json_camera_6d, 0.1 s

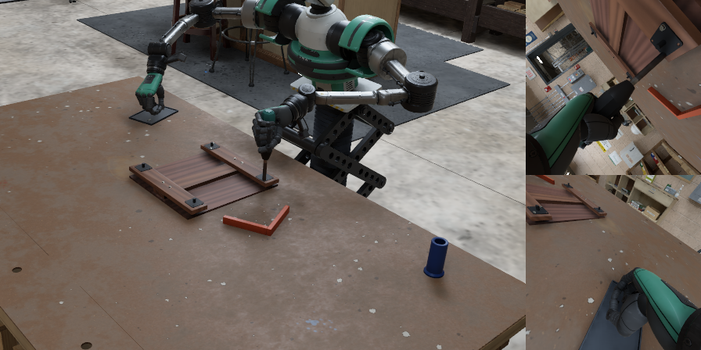R -351 -201 2349, 16 91 37, -46 40 -79, 0, tips 18 40 105, 19 53 107, 7 45 64, -10 42 57, -22 41 53. L 8 -74 1821, -6 60 -80, 99 -9 -14, 0, tips 37 -65 102, 20 -35 72, 5 -34 72, -9 -29 69, -21 -28 68. Base. Camera 1714, 5 -88 -47
{"right": {"position": [-0.351, -0.201, 2.349], "rotation": [0.874, 0.046, -0.483, -0.459, 0.402, -0.792], "gripper": 0.000, "thumb": [0.018, 0.040, 0.105], "index": [0.019, 0.053, 0.107], "middle": [0.007, 0.045, 0.064], "ring": [-0.010, 0.042, 0.057], "little": [-0.022, 0.041, 0.053]}, "left": {"position": [0.008, -0.074, 1.821], "rotation": [0.156, 0.793, 0.590, 0.986, -0.090, -0.140], "gripper": 0.000, "thumb": [0.037, -0.065, 0.102], "index": [0.020, -0.035, 0.072], "middle": [0.005, -0.034, 0.072], "ring": [-0.009, -0.029, 0.069], "little": [-0.021, -0.028, 0.068]}, "base": [0.000, 0.000, 0.000]}

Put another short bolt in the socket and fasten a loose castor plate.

{"right": {"position": [-0.351, -0.211, 2.343], "rotation": [0.874, 0.045, -0.483, -0.459, 0.403, -0.792], "gripper": 0.000, "thumb": [0.018, 0.042, 0.104], "index": [0.019, 0.051, 0.106], "middle": [0.007, 0.044, 0.065], "ring": [-0.010, 0.042, 0.057], "little": [-0.021, 0.041, 0.053]}, "left": {"position": [0.007, -0.064, 1.816], "rotation": [0.178, 0.753, 0.633, 0.982, -0.096, -0.161], "gripper": 0.000, "thumb": [0.034, -0.072, 0.098], "index": [0.022, -0.044, 0.052], "middle": [0.006, -0.044, 0.055], "ring": [-0.011, -0.040, 0.050], "little": [-0.023, -0.041, 0.046]}, "base": [0.000, 0.000, 0.000]}
